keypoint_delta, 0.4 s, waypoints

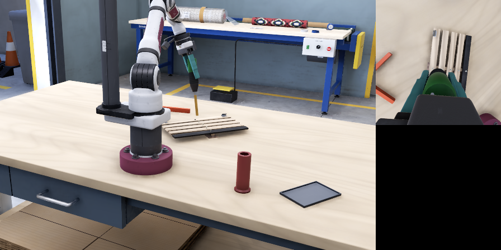R 34 402 1814, 33 93 -13, 38 -26 -89, 37. Camera 600, 1 32 95, 100 -2 0

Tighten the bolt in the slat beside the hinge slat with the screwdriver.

R532488423492495513464523578
